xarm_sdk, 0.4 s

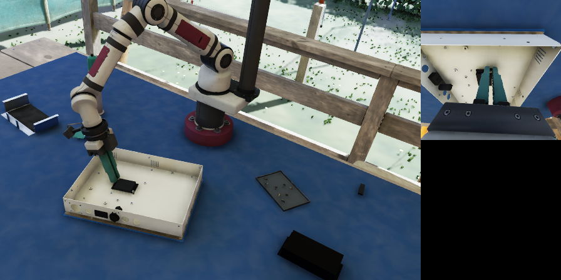R 396 -64 31, -9 27 -96, -96 -28 1, 6. Camera 969 546 768, -71 -39 -58, -54 84 9
arm.set_servo_cartesian([396.3, -63.8, 30.6, 179.5, 16.5, -73.7])
arm.set_gripper_position(63)

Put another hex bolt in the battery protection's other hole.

arm.set_servo_cartesian([396.0, -64.7, 29.6, 179.5, 16.4, -73.7])
arm.set_gripper_position(223)
